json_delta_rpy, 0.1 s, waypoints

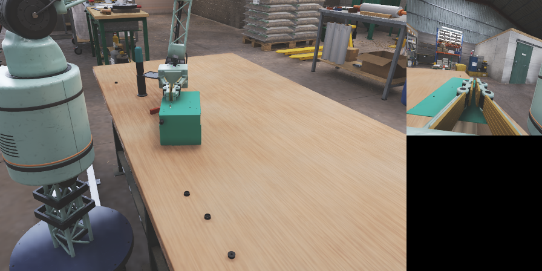R 278 -344 142, -86 -52 -2, -52 86 0, 6. Base. Camera -607 -960 538, 78 43 -46, 48 -88 0

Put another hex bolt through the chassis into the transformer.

{"arm": {"position": {"x": 0.0, "y": 0.0, "z": -2.0}, "rotation": {"roll": 0.1, "pitch": 0.1, "yaw": -0.5}, "grip": 0.04}, "base": {"forward": 0.5, "left": -0.4, "turn_left": 0.0}}
